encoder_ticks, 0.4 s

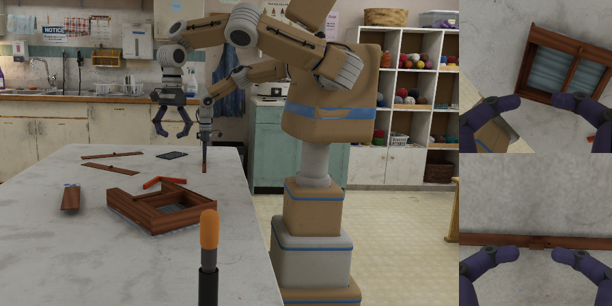R joints 81 48 -123 51 -52 19 10, 404 -539 22, 0 1 -100, -1 100 1, 34, tips 0 -26 130, 0 25 131. L joints 116 6 -128 59 -76 38 -74, 496 219 274, -1 5 -100, 84 -54 -3, 32, tips 0 25 131, 0 -24 131. Torso joints 532. Base. Camera 396 1400 506, -6 -97 -23, -100 5 3
2965,2600,650,2626,1455,2264,2165,34,0,-26,130,0,25,131,3365,2112,595,2714,1181,2475,1209,32,0,25,131,0,-24,131,532,0,0,2048

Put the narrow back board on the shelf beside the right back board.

2927,2581,654,2590,1485,2273,2166,34,0,-26,130,0,25,131,3365,2111,593,2712,1181,2477,1207,33,0,25,131,0,-24,131,532,0,0,2048
